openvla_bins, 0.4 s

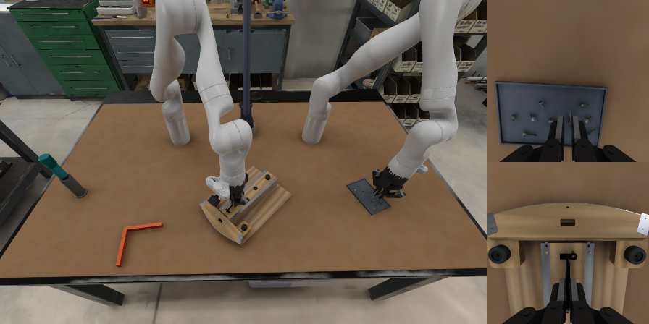R -32 137 777, -1 65 76, -71 -54 45, 4. L 524 118 845, 0 65 76, 43 69 -59, 8. Camera 772, 0 -65 -76

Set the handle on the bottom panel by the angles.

127 130 129 126 132 127 1 128 128 128 128 128 128 26
